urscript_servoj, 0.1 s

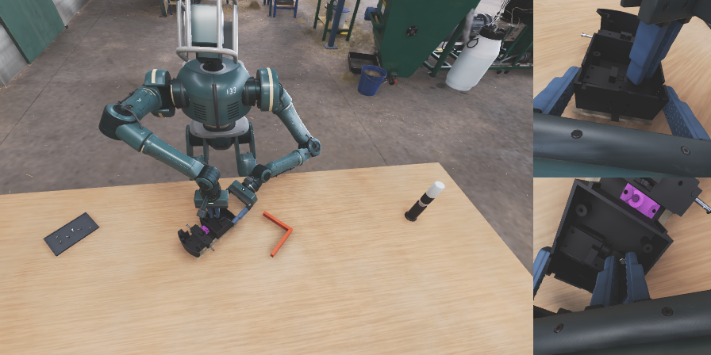R joints 108 12 -123 88 -69 63 72, 472 -35 50, 0 1 -100, -11 -99 0, 11. L joints 27 38 -54 117 -153 29 18, 466 6 46, 60 -73 -31, -77 -63 0, 93. Torso joints 283. Base. Camera 1002 27 863, -64 15 -75, 15 99 6
servoj([1.8937, 0.2096, -2.1391, 1.5406, -1.1985, 1.1072, 1.2622]) # right
rq_move(230) # right
servoj([0.4718, 0.6652, -0.9427, 2.0425, -2.6680, 0.4980, 0.3100]) # left
rq_move(39) # left
set_torso([0.283])
set_base([0.000, 0.000, 0.0000])

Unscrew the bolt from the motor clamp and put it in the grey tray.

servoj([1.9325, 0.1851, -2.1950, 1.5433, -1.1446, 1.0621, 1.6104]) # right
servoj([0.4692, 0.6633, -0.9403, 2.0423, -2.6705, 0.4975, 0.3122]) # left
rq_move(61) # left
